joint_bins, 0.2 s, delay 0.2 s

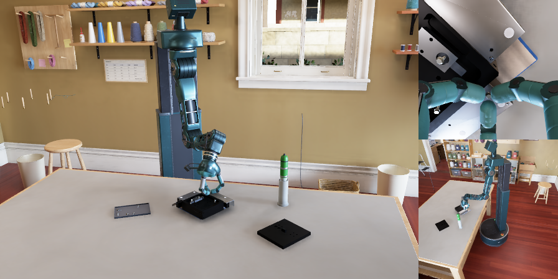R joints -11 7 106 -33 -90 -128, 449 12 805, 0 0 -100, -67 74 0, 9, tips 0 -13 137, 11 6 137, -11 6 136. Torso joints 668. Base. Camera 1950 -385 1548, -92 25 -30, 27 96 -3

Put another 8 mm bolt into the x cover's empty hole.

128 129 130 128 126 127 21 128 127 128 129 129 128 127 129 128 128 128 128 128
